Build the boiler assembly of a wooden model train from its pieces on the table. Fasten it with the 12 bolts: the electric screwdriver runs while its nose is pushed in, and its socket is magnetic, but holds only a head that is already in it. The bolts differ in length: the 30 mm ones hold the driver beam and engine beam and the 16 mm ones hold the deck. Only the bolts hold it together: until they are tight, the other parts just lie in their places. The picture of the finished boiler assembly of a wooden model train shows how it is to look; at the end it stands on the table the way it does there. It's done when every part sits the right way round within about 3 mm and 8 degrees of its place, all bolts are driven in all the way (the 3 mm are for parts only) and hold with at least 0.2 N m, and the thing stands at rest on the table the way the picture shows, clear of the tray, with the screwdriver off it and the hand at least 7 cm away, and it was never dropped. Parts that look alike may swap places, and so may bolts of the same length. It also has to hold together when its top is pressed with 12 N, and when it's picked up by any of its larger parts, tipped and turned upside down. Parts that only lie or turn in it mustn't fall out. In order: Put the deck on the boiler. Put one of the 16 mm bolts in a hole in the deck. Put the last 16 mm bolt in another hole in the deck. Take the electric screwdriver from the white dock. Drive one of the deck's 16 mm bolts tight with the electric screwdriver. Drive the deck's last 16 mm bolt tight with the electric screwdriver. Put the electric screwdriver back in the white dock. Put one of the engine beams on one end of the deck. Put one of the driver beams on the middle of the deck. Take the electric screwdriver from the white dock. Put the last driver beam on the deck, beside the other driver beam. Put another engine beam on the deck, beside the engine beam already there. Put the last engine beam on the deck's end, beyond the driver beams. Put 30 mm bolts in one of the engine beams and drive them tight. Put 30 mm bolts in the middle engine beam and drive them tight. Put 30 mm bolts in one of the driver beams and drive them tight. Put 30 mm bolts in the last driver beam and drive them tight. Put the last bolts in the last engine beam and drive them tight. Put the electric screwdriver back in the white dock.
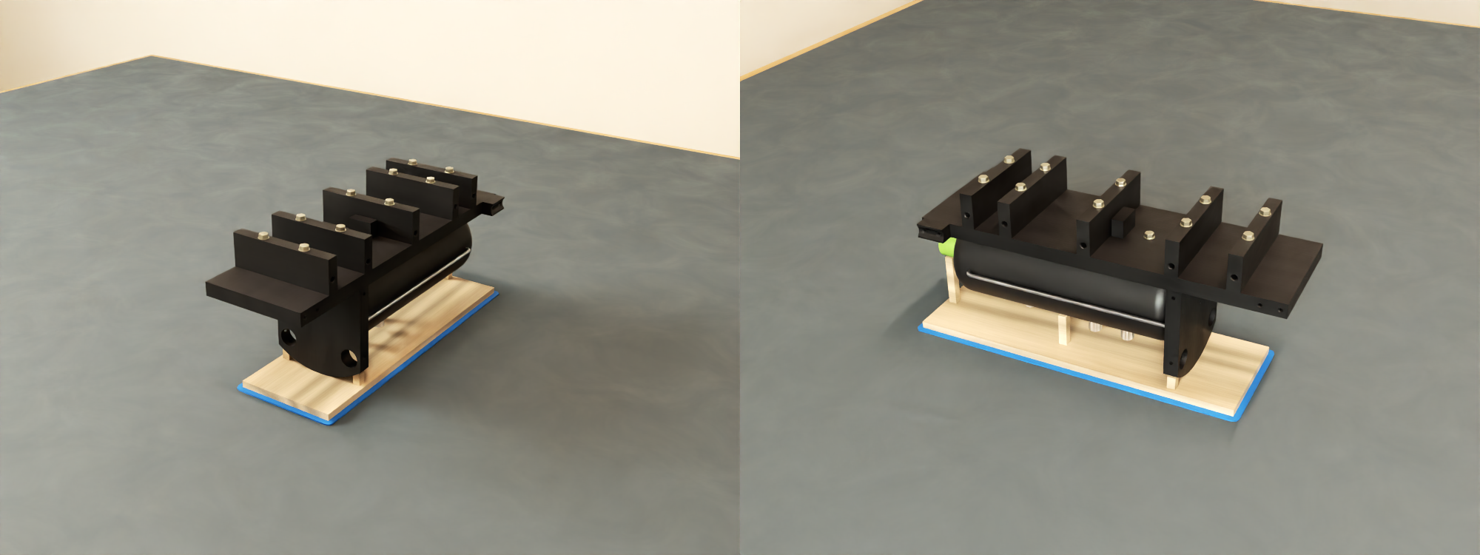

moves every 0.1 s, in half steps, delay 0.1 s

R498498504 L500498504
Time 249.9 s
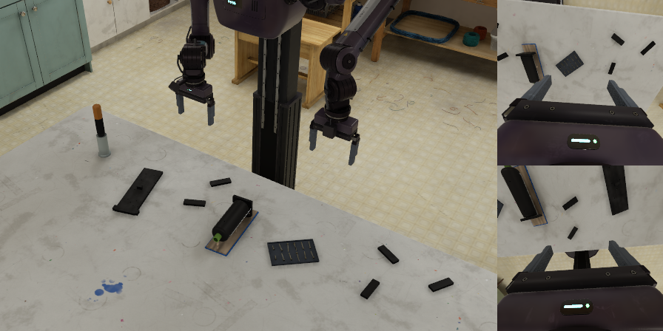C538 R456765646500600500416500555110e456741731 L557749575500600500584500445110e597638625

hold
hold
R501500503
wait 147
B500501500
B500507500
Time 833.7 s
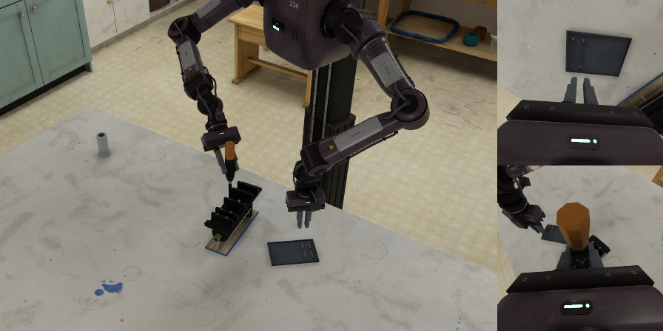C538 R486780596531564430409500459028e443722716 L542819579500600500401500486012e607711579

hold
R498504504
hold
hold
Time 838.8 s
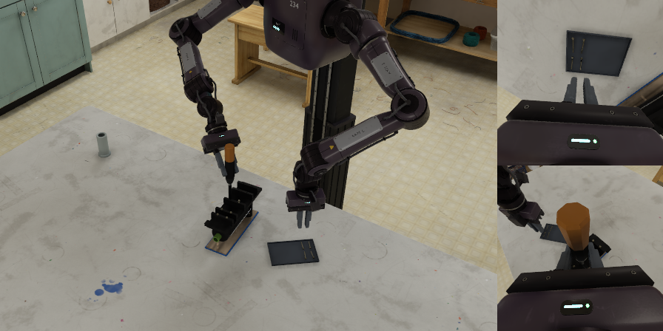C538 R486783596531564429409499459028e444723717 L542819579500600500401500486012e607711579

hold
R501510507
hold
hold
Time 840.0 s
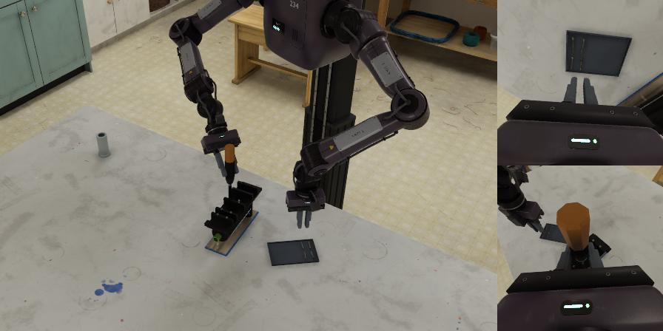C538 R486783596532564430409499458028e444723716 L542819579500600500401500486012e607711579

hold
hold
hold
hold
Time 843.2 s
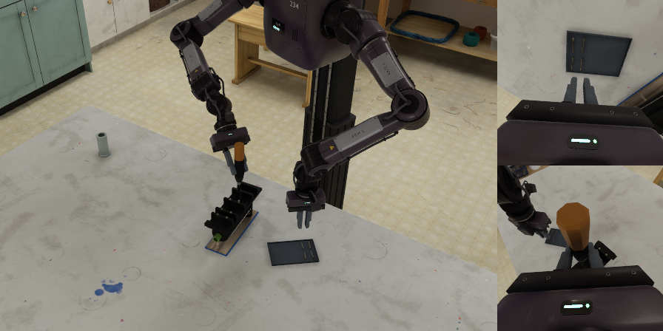C538 R494778592531565431409500459028e446724711 L542820578500600500401500486012e607711579

hold
hold
hold
hold
hold
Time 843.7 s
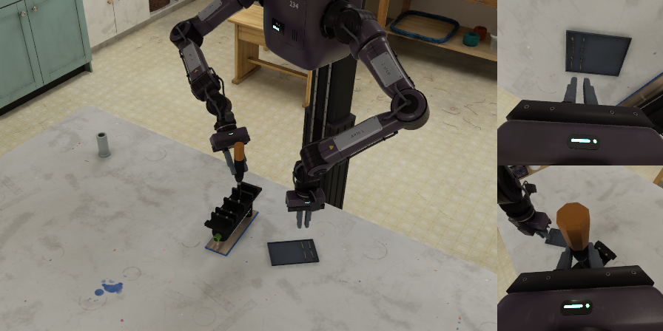C538 R493778592531565430409500459028e446724711 L542819579500600500401500486012e607711579

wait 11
R501498503
R500504504e498496495
R500508504
R498504504
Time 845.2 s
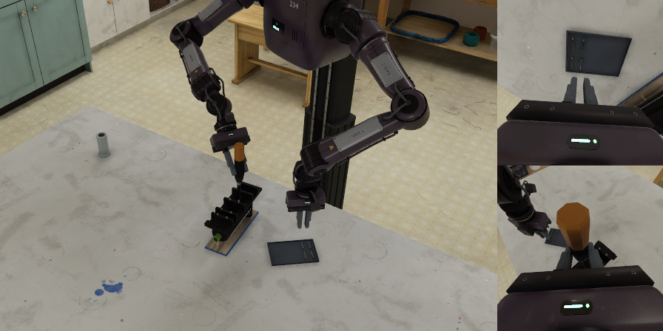C538 R493779592531565430409500459028e445723711 L542820579500600500401500486012e607711579

hold
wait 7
R501498503
R501500503
R501502503
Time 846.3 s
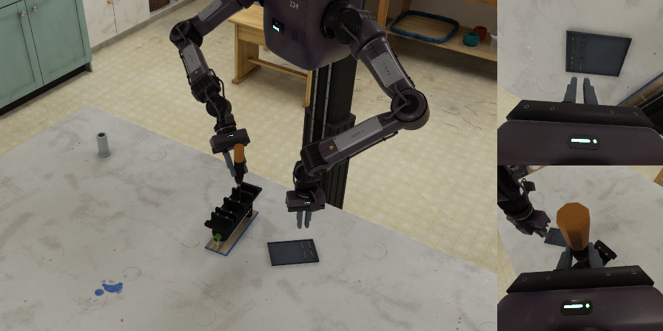C538 R493780592531565430409500459028e446724711 L542819579500600500401500486012e607711579

R500502504
hold
R500502504
hold
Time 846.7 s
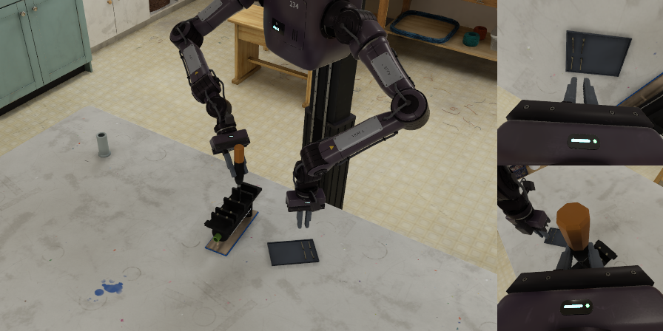C538 R493780592531564430409500459028e446724711 L542819579500600500401500486012e607711579

R500504504
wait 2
R500504504
hold
R499506506
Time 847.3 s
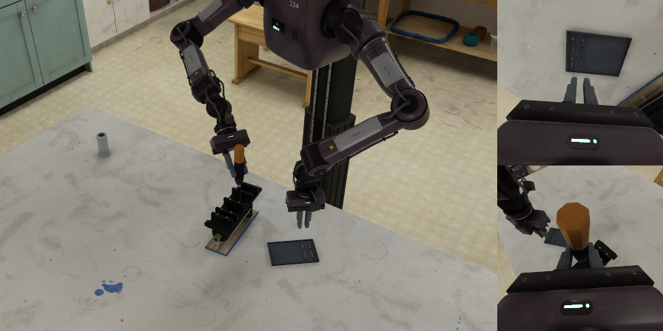C538 R493780592531564430409500459028e446724711 L542819579500600500401500486012e607711579

hold
hold
R500506504
hold
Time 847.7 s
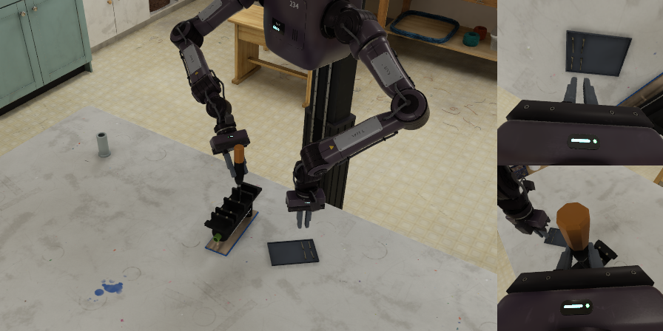C538 R493781592531564430409500459028e446724712 L542819579500600500401500486012e607711579

R500504504
hold
R501506507
R501508507
R499510506
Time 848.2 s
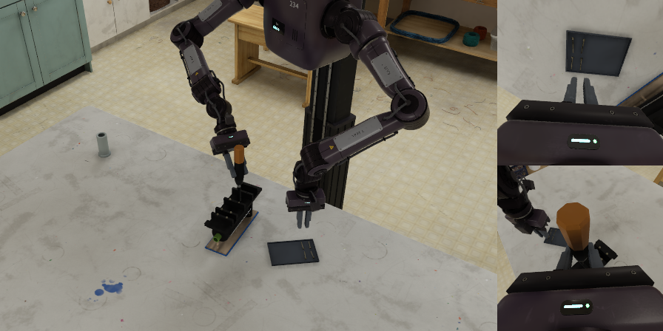C538 R493781592531564430409499459028e446724712 L542819579500600500401500486012e607711579

R499510506
R499512506
hold
hold
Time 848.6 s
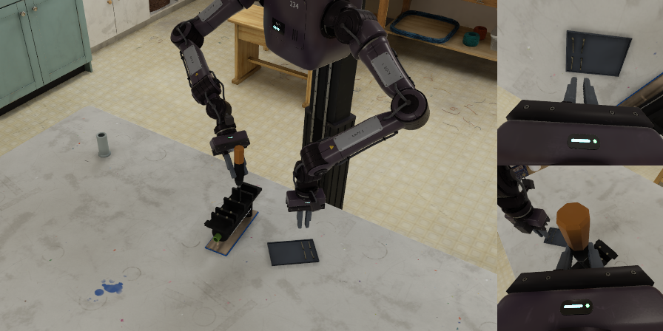C538 R493782592531564429409500459028e446725712 L542819579500600500401500486012e607711579

hold
R499510506
hold
hold
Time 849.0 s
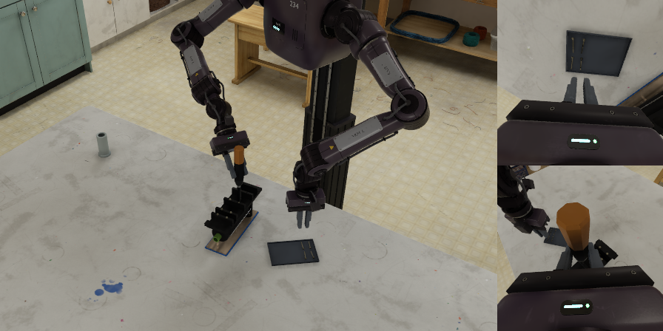C538 R493782592531564430409500459028e446725712 L542819579500600500401500486012e607711579

R499510506
hold
hold
R499510506
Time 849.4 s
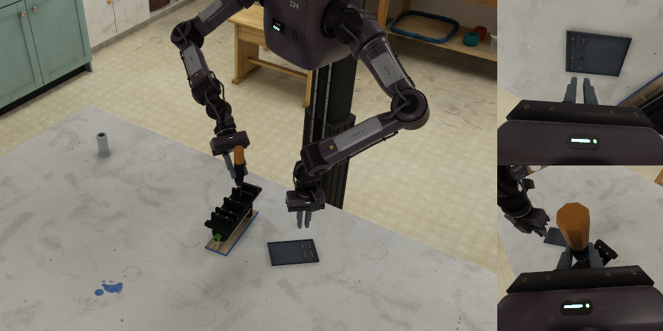C538 R493782592531564430409500459028e446725712 L542819579500600500401500486012e607711579

hold
R499510506
hold
hold
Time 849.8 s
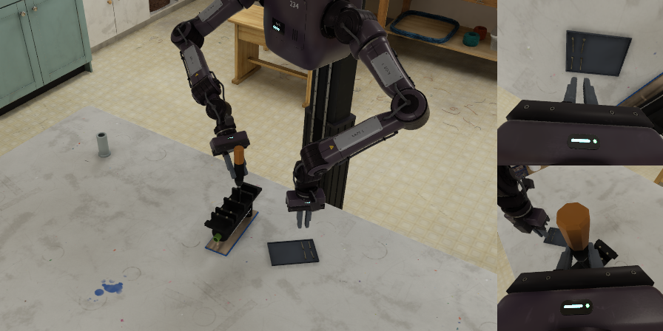C538 R493782592531563429409500459028e446725712 L542819579500600500401500486012e607711579

R499510506
hold
hold
hold
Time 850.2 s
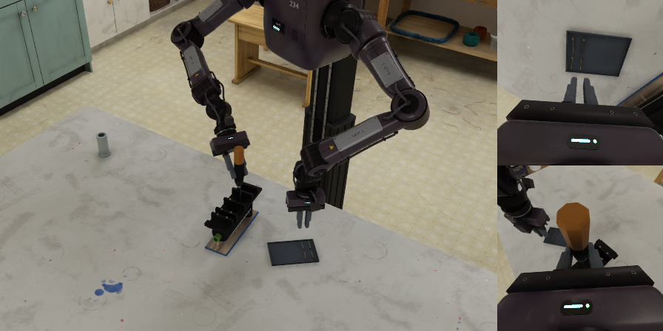C538 R493782592531564430409500459028e446725712 L542819579500600500401500486012e607711579

R499512506
hold
hold
hold
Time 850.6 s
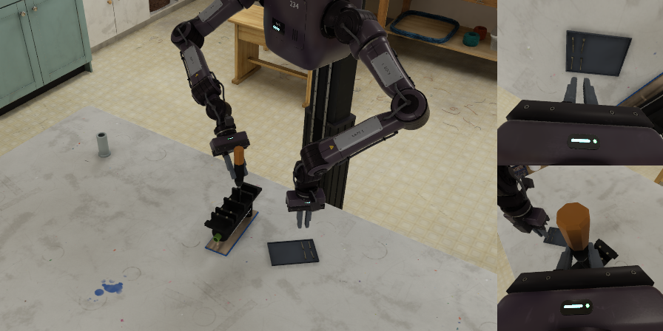C538 R493782592531564429409500459028e446725712 L542819579500600500401500486012e607711579

hold
hold
hold
hold
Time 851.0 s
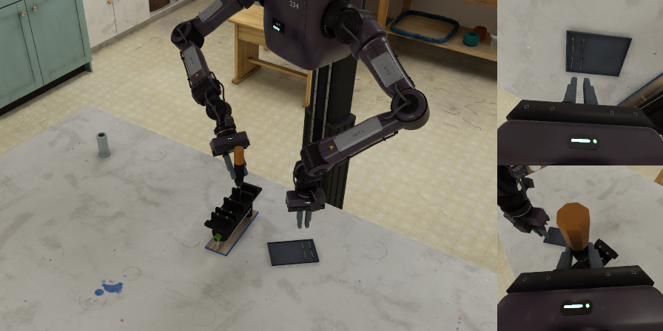C538 R493782592531564430409500459028e446725712 L542819579500600500401500486012e607711579

hold
R501512507
hold
hold
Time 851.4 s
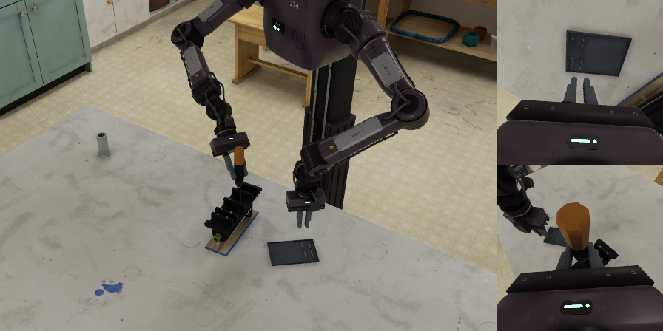C538 R493783592531564429409499459028e446725712 L542819579500600500401500486012e607711579

R499510506
hold
hold
hold
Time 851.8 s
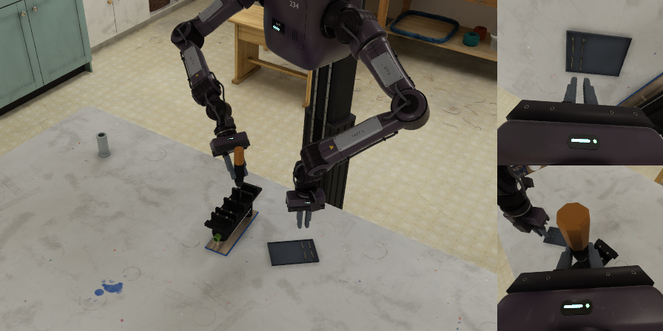C538 R493783592531564430409500459028e446725712 L542819579500600500401500486012e607711579

hold
R499512506
hold
hold
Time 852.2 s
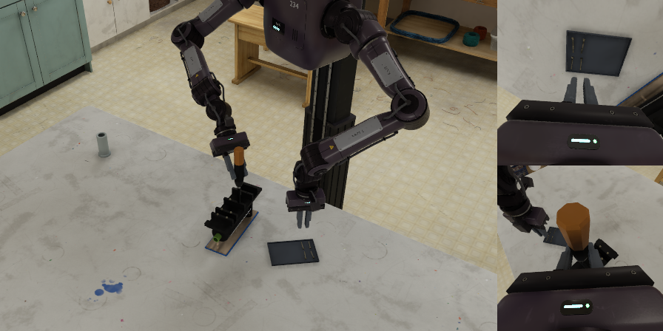C538 R493783592531564430409500459028e446725712 L542819579500600500401500486012e607711579

hold
hold
hold
hold
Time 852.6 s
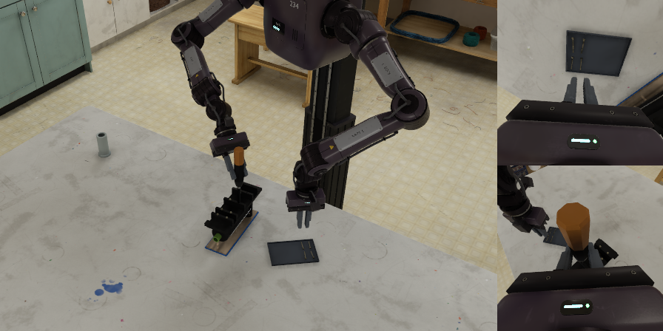C538 R493783592531564430409500459028e446725712 L542819579500600500401500486012e607711579

R499512506
hold
hold
hold
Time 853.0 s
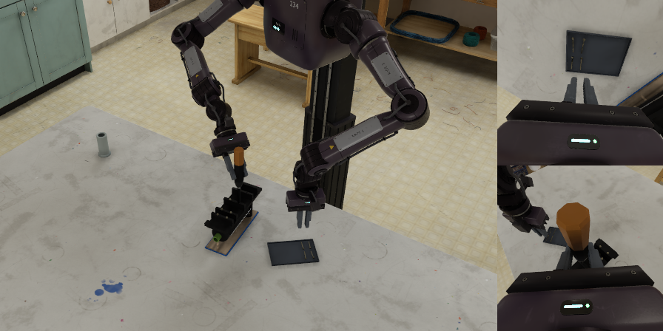C538 R493783592531564429409500459028e446725712 L542819579500600500401500486012e607711579

hold
hold
hold
R499510506502502501500
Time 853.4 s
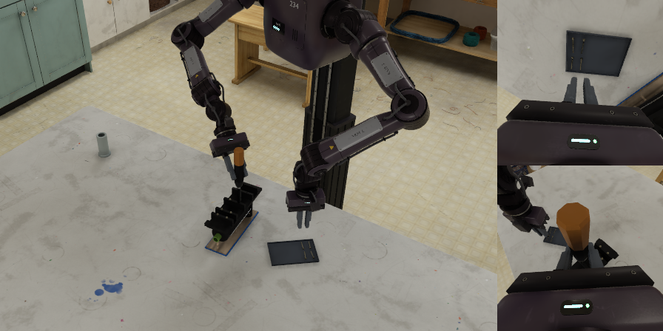C538 R493783592531564430409500459028e446725712 L542819579500600500401500486012e607711579

hold
hold
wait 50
R499508506 L499502502
R500500504 L499512502
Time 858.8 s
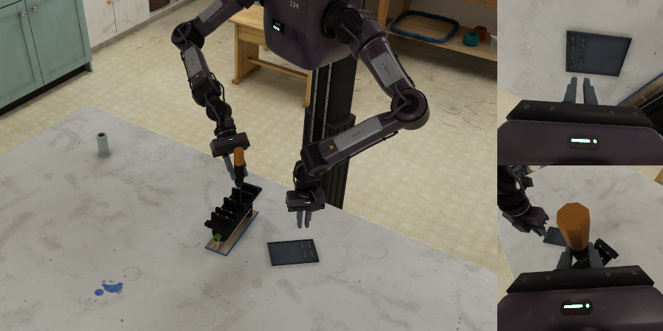C538 R493783592531564429409500459028e446725712 L542819579500600500401500486012e607711579

R501492503 L501526503
R501484503 L501536503
R498474505 L500540504
R485468524 L500532504
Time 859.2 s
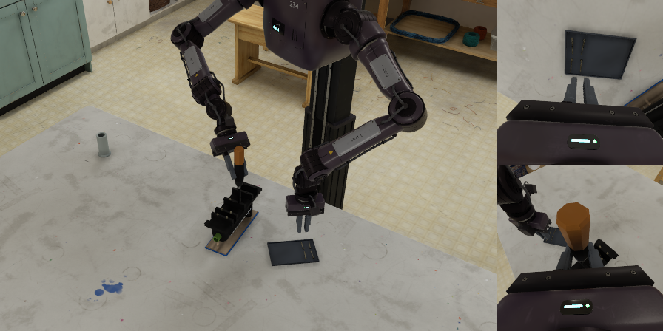C538 R493781592531565430409500459028e446724712 L542826578500600500401500486012e605715580

R472478549 L500520504
R457490568e476480564 L500510504
R448498578
R446500583
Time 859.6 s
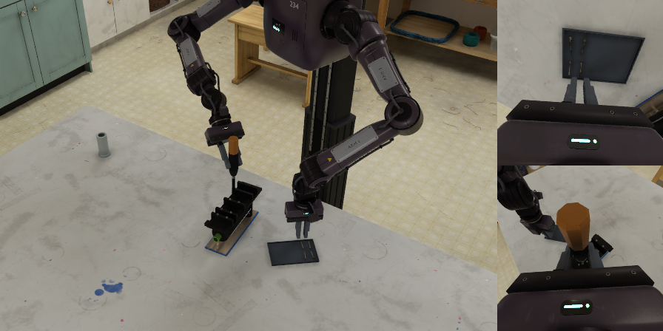C538 R486778603531565430409500460028e441720726 L542830579500600500401500486012e604717581

R448500584
R448502582
R448502582
R446500583e498460574
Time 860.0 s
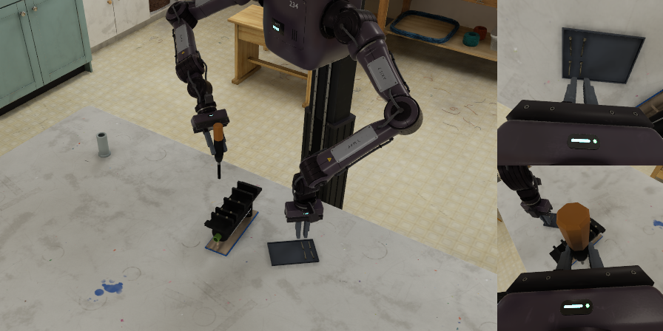C538 R474778621531565430409500459028e440714745 L542830579500600500401500486012e604717581

R446500583 L501498503
R448502584
R448502582
R448502584
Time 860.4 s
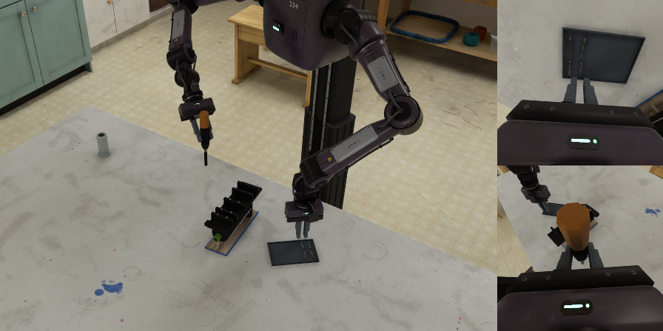C538 R462779639531565430409500459028e442705761 L542830579500600500401500486012e604717581

R448500584
R448502582
R448502582
R451502577
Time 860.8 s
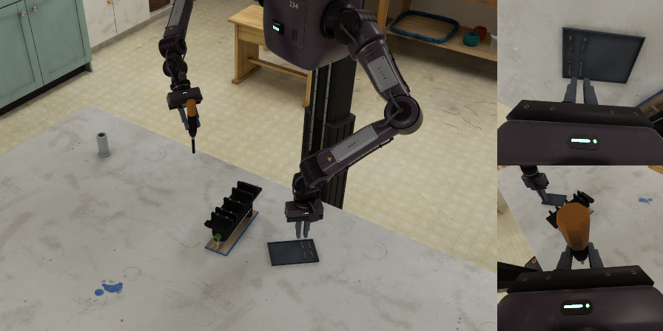C538 R450779658531564430409500459028e447696772 L542830579500600500401500486012e604717581

R458502567
R470502548
R482500531
R494498515
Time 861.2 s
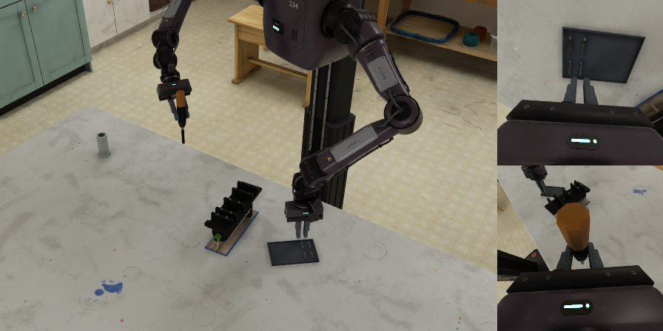C538 R442780670531564430409500459028e449692777 L542830579500600500401500486012e604717581

hold
hold
R502498501
hold
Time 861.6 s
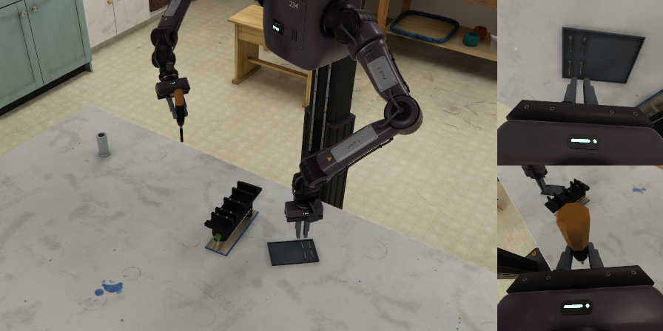C538 R441780672531565430409500459028e449692777 L542830579500600500401500486012e604717581

hold
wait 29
L503500497
L505506485
L505510474
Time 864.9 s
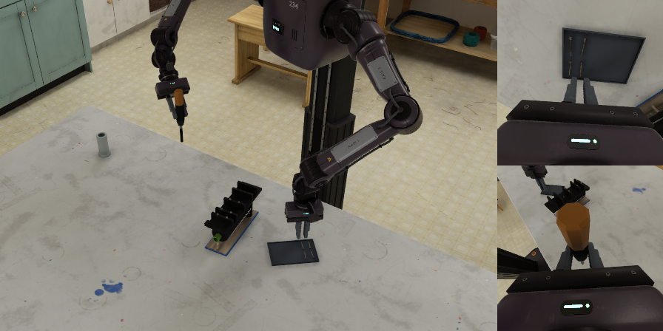C538 R441780672531565430409500459028e449692777 L542831577500600500401500485012e604717581

L505514469
L504514471500502500500
L504512482
L503512493
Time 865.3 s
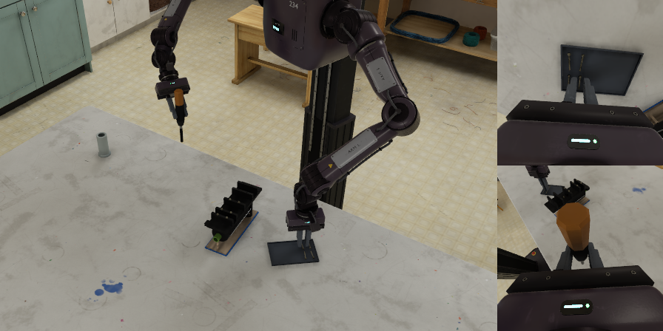C538 R441780671531565430409500459028e449692777 L543834572500600500401500486012e602718581

L503514499
L504512502
hold
L502500501
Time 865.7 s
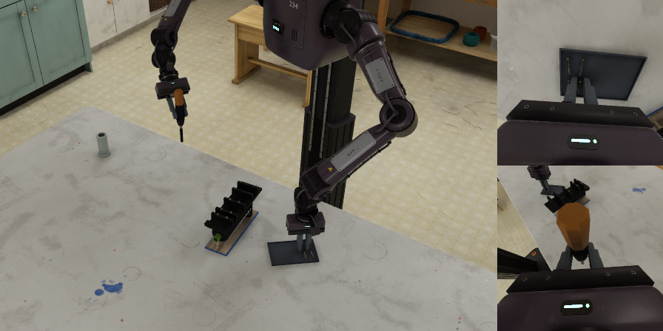C538 R441780671531565430409500459028e449692777 L543837571500600500401500486012e601720581

L500498500500500500495
hold
L502500501
hold
L504500502500500500497
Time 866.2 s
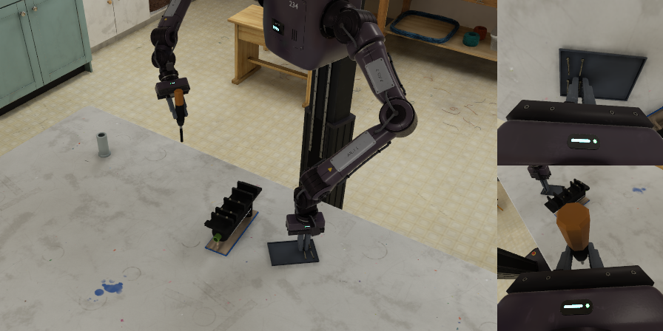C538 R441780672531565430409500459028e449692777 L543837571500600500401500486006e601720581

hold
hold
L502500501
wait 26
L502498501
L501482503499500502500
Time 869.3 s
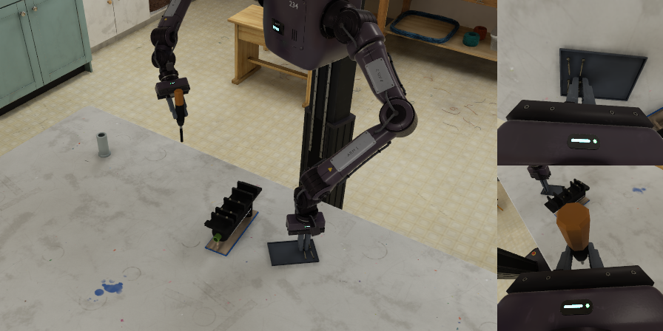C538 R441780671531565430409500459028e449692777 L543837571500600500401500486006e601720581

L498464504500504504500
L484458512502518516500
L465460526502534529500
L453464536499546537500
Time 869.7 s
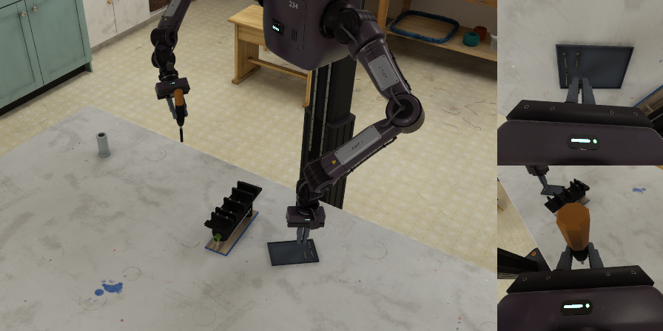C538 R441780671531565430409500459028e449692777 L539828574488599502401488500006e607713580

L450468539497550540500
L447468540493550545500
L445466539490550548500
L443462540485552550500
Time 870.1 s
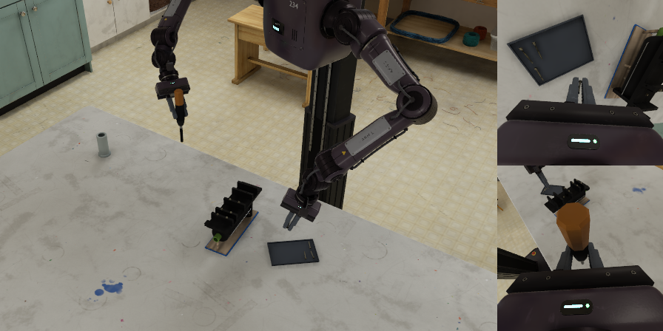C538 R441780672531565430409500459028e449692777 L527821583459591507417459537006e612707580

L439458543478554554500
L439458545471550557500
L439458545467546560500
L440456546463542558500
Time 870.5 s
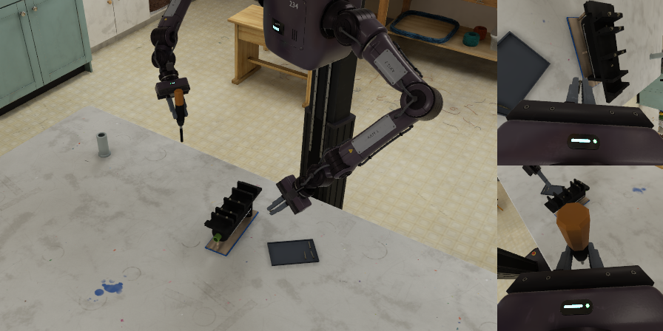C538 R441780672531565430409500459028e449692777 L513812593429569513460444573006e614708582

L443456545459538558500
L446458544460532557500
L449458541460524552500
L454458541459518549500
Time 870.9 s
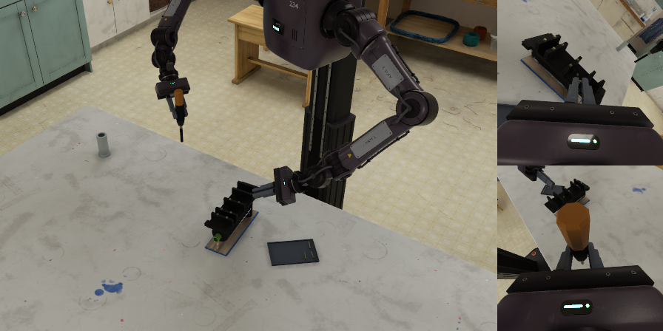C538 R441780671531565430409500459028e449692777 L501803602409539516501462593006e613716585

L454462539459516549500
L459474534462512547500
L466490529466508542500
L480510520478504525500
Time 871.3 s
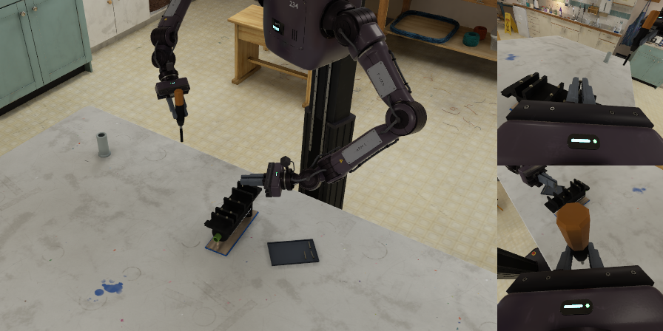C538 R441780672531565430409500459028e449692777 L492797610402510518518494598006e607728591

L494524508491500509500
L502518501
hold
hold
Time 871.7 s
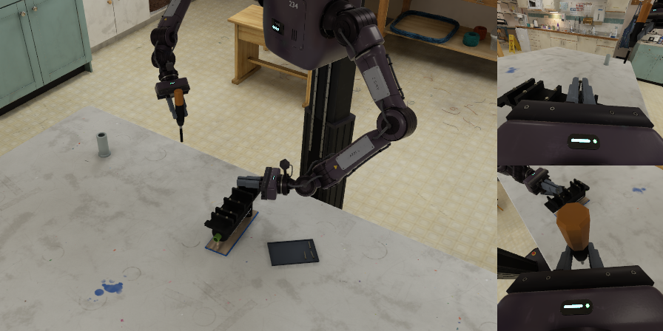C538 R441780672531565430409500459028e449692777 L491801611402507518518499598006e605732594

L503500499
hold
hold
L502500501
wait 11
L502502501
L502504501500502500500
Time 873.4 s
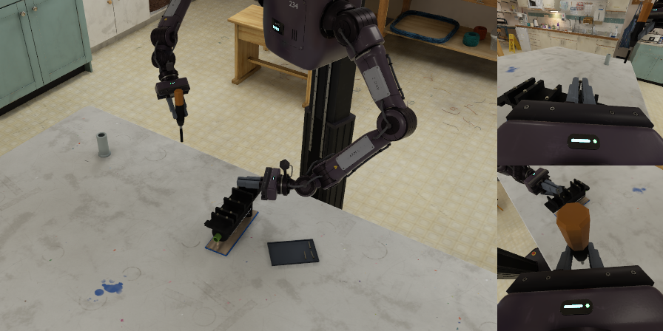C538 R441780672531565430409500459028e449692777 L491801610402507518518499598006e604732594

L504504502
L504502502
L502504501
hold
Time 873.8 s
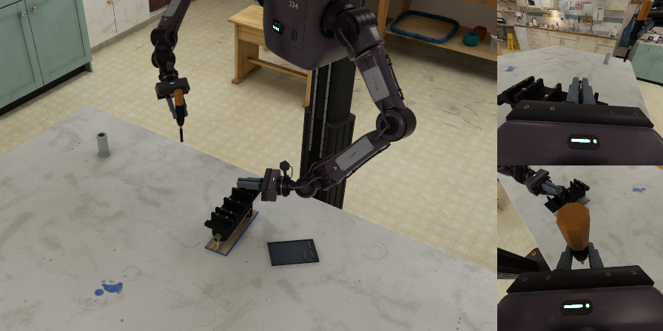C538 R441780672531565430409500459028e449692777 L491802611402507519519499598006e604733594

L502502501
L502502501
L504504502
hold
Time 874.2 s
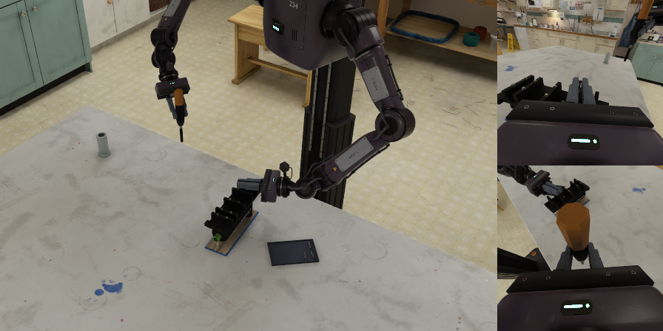C538 R441780672531565430409500459028e449692777 L491803611402507519519499598006e604733595

L502500501
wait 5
L503500499
L503506499
L502512501
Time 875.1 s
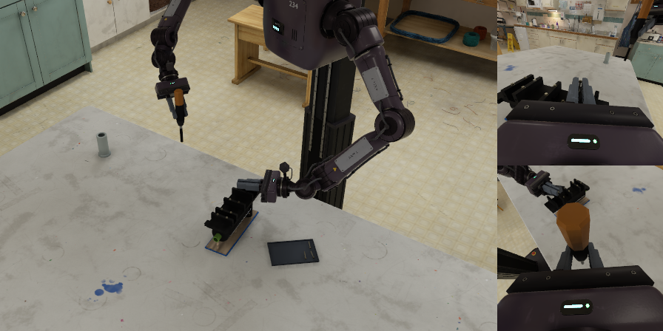C538 R441780672531565430409500459028e449692777 L491804611402507519519499598006e603734595

L502514501
L502512501500500500506
hold
hold
